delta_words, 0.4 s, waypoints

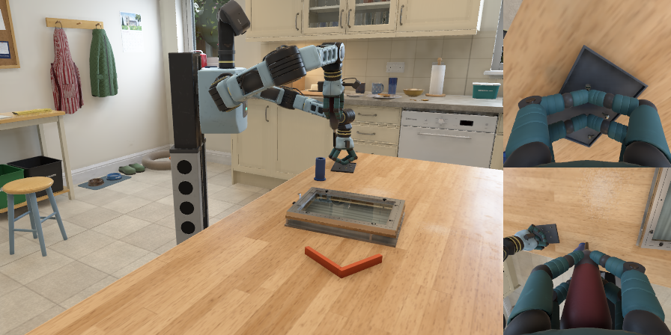R 292 209 1369, 12 97 21, -40 24 -89, 7, tips 19 -12 129, 19 12 129, -19 10 128, -19 -12 129. L 401 480 1653, 0 100 -1, 98 0 18, 0, tips 19 6 108, 19 -4 108, -19 -5 108, -19 5 108. Base. Camera 485, 0 28 96, 100 1 0

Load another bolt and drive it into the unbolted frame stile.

R up 1 close 7t498510496i503481490m503484491r503520489 L left 24 near 54 cw 14t500496497i500508493m500509493r500491493 B500500500
